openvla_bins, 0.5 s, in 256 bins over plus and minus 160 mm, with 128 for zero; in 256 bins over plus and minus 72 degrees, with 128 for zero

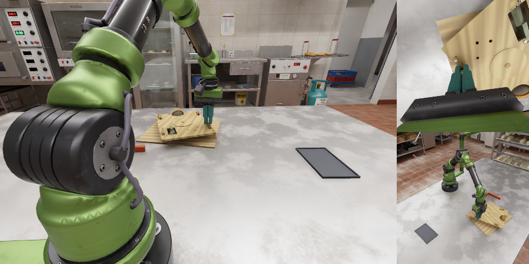R 37 -44 696, 2 90 43, -98 -7 19, 6. Camera 314, -1 -90 -43

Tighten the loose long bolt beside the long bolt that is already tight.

132 129 127 129 194 159 19
